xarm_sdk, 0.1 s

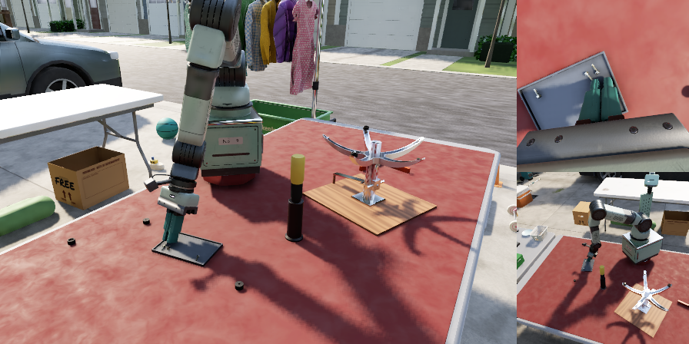R -196 -411 19, -27 -26 -93, -68 73 0, 6. Camera -134 -1239 548, 18 90 -40, 98 -19 1
arm.set_servo_cartesian([-196.4, -410.7, 19.4, -179.8, -22.2, -137.2])
arm.set_gripper_position(54)

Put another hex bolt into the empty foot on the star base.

arm.set_servo_cartesian([-196.4, -410.7, 22.4, -179.8, -22.2, -137.2])
arm.set_gripper_position(2)
